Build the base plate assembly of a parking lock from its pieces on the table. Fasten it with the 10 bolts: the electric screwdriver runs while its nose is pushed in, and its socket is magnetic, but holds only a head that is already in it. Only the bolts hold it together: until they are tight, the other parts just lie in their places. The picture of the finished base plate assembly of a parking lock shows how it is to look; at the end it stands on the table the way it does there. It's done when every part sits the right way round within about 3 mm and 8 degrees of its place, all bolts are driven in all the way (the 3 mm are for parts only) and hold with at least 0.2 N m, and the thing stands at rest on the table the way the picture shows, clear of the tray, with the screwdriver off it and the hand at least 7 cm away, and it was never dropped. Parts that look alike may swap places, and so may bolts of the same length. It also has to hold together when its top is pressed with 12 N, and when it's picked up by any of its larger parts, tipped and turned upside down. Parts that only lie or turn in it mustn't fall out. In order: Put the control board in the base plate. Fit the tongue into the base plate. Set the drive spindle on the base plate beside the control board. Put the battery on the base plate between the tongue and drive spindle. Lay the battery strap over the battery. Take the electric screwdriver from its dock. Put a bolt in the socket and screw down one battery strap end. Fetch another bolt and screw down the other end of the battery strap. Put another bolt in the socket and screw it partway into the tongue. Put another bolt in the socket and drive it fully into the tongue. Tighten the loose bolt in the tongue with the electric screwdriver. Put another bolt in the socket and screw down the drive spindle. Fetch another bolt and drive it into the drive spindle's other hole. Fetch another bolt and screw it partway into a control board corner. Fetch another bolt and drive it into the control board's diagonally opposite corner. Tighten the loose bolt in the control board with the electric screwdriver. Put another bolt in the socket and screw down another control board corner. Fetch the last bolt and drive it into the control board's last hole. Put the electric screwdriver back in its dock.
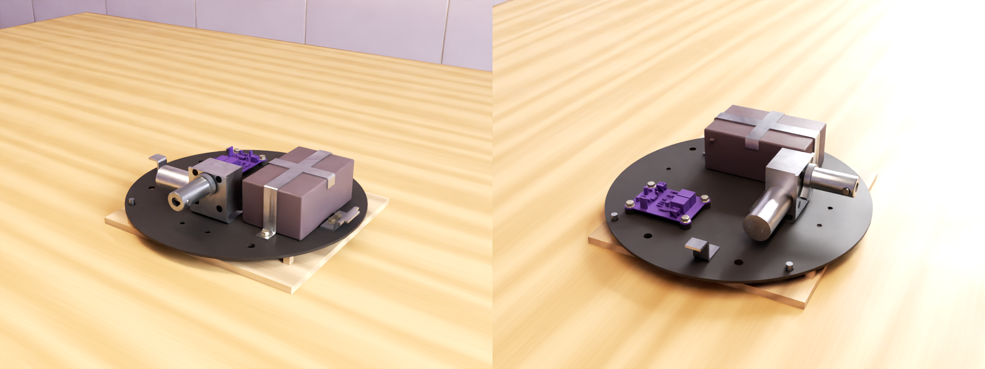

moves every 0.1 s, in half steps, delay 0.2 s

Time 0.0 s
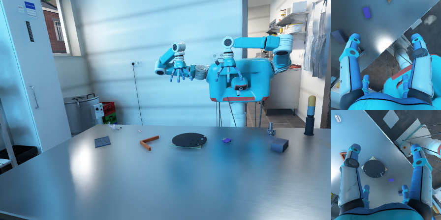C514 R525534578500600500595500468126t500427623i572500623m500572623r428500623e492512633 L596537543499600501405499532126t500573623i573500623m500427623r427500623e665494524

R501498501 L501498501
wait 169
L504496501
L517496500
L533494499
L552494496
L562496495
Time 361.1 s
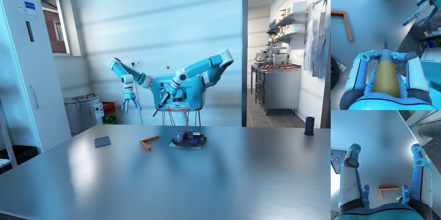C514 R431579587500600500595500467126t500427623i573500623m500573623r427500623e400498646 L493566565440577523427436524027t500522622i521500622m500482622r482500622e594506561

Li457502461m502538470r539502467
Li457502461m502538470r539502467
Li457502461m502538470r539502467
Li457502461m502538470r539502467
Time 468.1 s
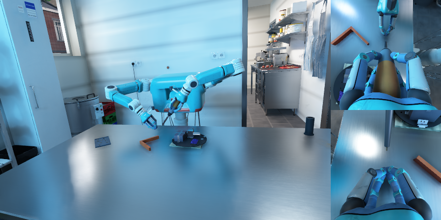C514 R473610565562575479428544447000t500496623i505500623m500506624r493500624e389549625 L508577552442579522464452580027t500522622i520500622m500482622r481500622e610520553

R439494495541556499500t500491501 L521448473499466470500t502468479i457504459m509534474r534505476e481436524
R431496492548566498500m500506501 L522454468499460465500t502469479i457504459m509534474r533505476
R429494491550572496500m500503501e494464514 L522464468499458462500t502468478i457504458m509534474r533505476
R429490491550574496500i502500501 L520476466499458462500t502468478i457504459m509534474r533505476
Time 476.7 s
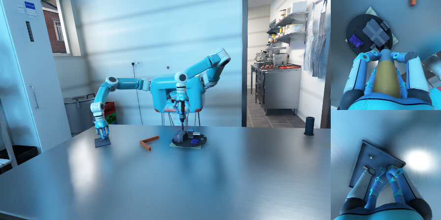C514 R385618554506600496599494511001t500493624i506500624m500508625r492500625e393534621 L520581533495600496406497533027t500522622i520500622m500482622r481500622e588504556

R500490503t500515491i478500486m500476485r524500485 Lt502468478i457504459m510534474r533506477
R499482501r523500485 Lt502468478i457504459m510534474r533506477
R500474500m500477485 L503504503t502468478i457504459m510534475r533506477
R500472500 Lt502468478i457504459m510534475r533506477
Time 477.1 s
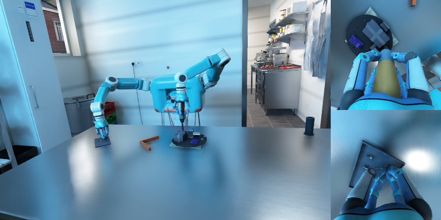C514 R385616554506600496599494511000t500495623i505500623m500506624r494500624e392533622 L520581533495600496406497533027t500522622i520500622m500482622r481500622e588504556

R500480503m500477484 Lt502468478i457504459m510534475r533506477
Lt502468478i457504459m510534475r533506477
R500494500 Lt502468478i457504459m510534475r533506477
Lt502468478i457504459m510534475r533506477
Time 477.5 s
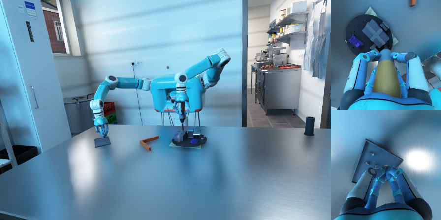C514 R385613554506600496599494511000t500495623i505500623m500506624r494500624e392531623 L520581533495600496406497533027t500522622i520500622m500482622r481500622e588504556

Lt502468478i457504459m510534475r533506477
Lt502468478i457504459m510534475r533506477
Lt502468478i457504459m510534475r533506477
Lt502468478i457504459m510534475r533506477
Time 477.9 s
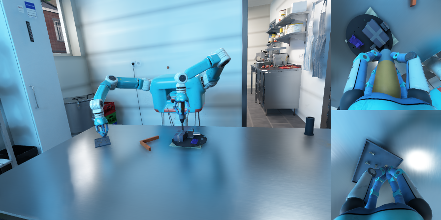C514 R385613554506600496599494511000t500495623i505500623m500506624r494500624e392531623 L520581533495600496406497533027t500522622i520500622m500482622r481500622e588504556

Lt502468478i457504459m510534475r533506477
Lt502468478i457504459m510534475r533506477
Lt502468478i457504459m510534475r533506477
Lt502468478i457504459m510534475r533506477
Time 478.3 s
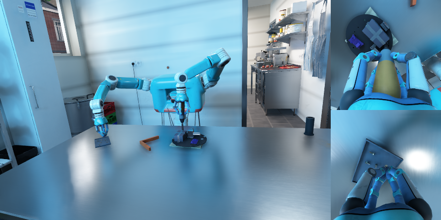C514 R385613554506600496599494511000t500495623i505500623m500506624r494500624e392531623 L520581533495600496406497533027t500522622i520500622m500482622r481500622e588504556

Lt502468478i457504459m510534475r533506477
Lt502468478i457504459m510534475r533506477
Lt502468478i457504459m510534475r533506477
Lt502468478i457504459m510534475r533506477
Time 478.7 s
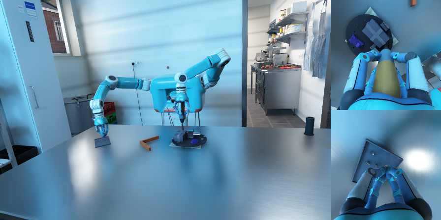C514 R385613554506600496599494511000t500495623i505500623m500506624r494500624e392531623 L520581533495600496406497533027t500522622i520500622m500482622r481500622e588504556

L503504503t502468478i457504459m510534475r533506477
Lt502468478i457504459m510534475r533506477
Lt502468478i457504459m510534475r533506477
Lt502468478i457504459m510534475r533506477
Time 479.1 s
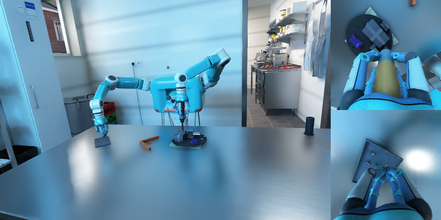C514 R385613554506600496599494511000t500495623i505500623m500506624r494500624e392531623 L520581533495600496406497533027t500522622i520500622m500482622r481500622e588504556

Lt502468478i457504459m510534475r533506477
Lt502468478i457504459m510534475r533506477
Lt502468478i457504459m510534475r533506477
Lt502468478i457504459m510534475r533506477
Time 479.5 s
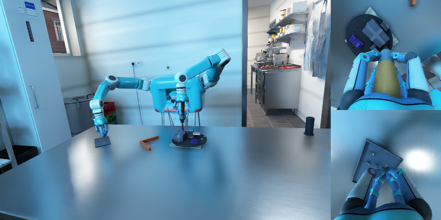C514 R385613554506600496599494511000t500495623i505500623m500506624r494500624e392531623 L520581533495600496406497533027t500522622i520500622m500482622r481500622e588504556

Lt502468478i457504459m510534475r533506477
Lt502468478i457504459m510534475r533506477
Lt502468478i457504459m510534475r533506477
Lt502468478i457504459m510534475r533506477
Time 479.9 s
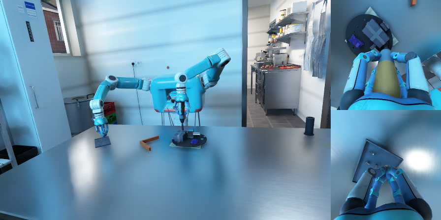C514 R385613554506600496599494511000t500495623i505500623m500506624r494500624e392531623 L520581533495600496406497533027t500522622i520500622m500482622r481500622e588504556

Lt502468478i457504459m510534475r533506477
Lt502468478i457504459m510534475r533506477
Lt502468478i457504459m510534475r533506477
Lt502468478i457504459m510534475r533506477
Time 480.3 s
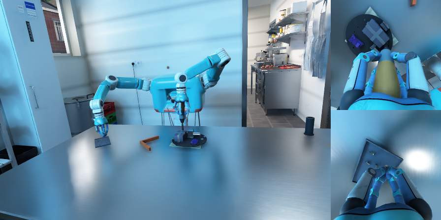C514 R385613554506600496599494511000t500495623i505500623m500506624r494500624e392531623 L520581533495600496406497533027t500522622i520500622m500482622r481500622e588504556

Lt502468478i457504459m510534475r533506477
Lt502468478i457504459m510534475r533506477
Lt502468478i457504459m510534475r533506477
Lt502468478i457504459m510534475r533506477
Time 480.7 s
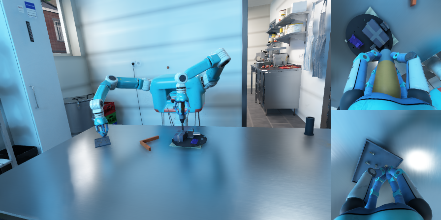C514 R385613554506600496599494511000t500495623i505500623m500506624r494500624e392531623 L520581533495600496406497533027t500522622i520500622m500482622r481500622e588504556

Lt502468478i457504459m510534475r533506477
Lt502468478i457504459m510534475r533506477
Lt502468478i457504459m510534475r533506477
Lt502468478i457504459m510534475r533506477
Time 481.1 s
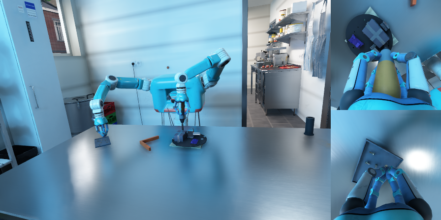C514 R385613554506600496599494511000t500495623i505500623m500506624r494500624e392531623 L520581533495600496406497533027t500522622i520500622m500482622r481500622e588504556

Lt502468478i457504459m510534475r533506477
Lt502468478i457504459m510534475r533506477
Lt502468478i457504459m510534475r533506477
Lt502468478i457504459m510534475r533506478
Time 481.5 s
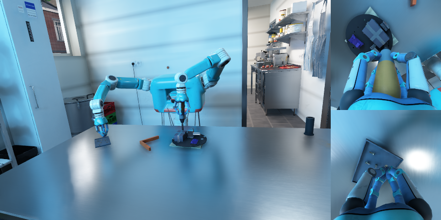C514 R385613554506600496599494511000t500495623i505500623m500506624r494500624e392531623 L520581533495600496406497533027t500522622i520500622m500482622r481500622e588504556

Lt502468478i457504459m510534475r533506478
R507498501497492500500 Lt502468478i457504459m510534475r533506477
R521496504496478499500 Lt502468478i457504459m510534475r533506477
R538494505492462497500 Lt502468478i457504459m510534475r533506477
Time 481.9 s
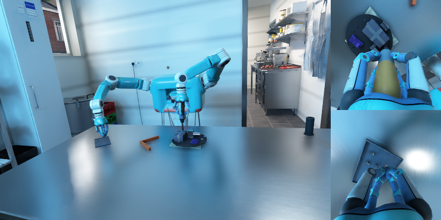C514 R385613554506600495599494513000t500495623i505500623m500506624r494500624e392531623 L520581533495600496406497533027t500522622i520500622m500482622r481500622e588504556

R557494506487442496500 L503504503t502468478i457504459m510534475r533506478
R571494506483426494500 Lt502468478i457504459m510534475r533506478
R578494508482418493500 Lt502468478i457504459m510534475r533506478
R582492507482414493500 Lt502468478i457504459m510534475r533506477
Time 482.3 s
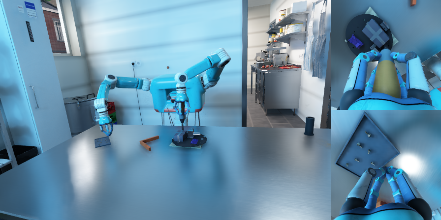C514 R397612555512599490585494552000t500495623i505500623m500506624r494500624e390530627 L520581533495600496406497533027t500522622i520500622m500482622r481500622e588504556

R586492505479412496500 L501504501t502468477i457504459m510534475r533506477
R586492508476414496500e497504503 Lt502468477i457504459m510534475r533506477
R585492509473414495500 Lt502468478i457504459m510534475r533506478
R583492508469414497500 L503504503t502468478i457504459m510534475r533506478
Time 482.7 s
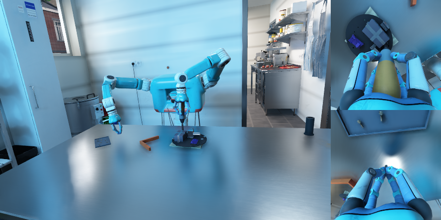C514 R419611556526596487527506596000t500495623i505500623m500506624r494500624e389531629 L520582533495600496406497533027t500522622i520500622m500482622r481500622e588504556

R582492507467416498500 Lt502468478i457504459m510534475r533506477
R582490507466418500500 Lt502468478i457504459m510534475r533506477
R585490507463418500500 Lt502468478i457504459m510534475r533506478
R586488508460420500500e503514489 L501504501t502468478i457504459m510534475r533506478
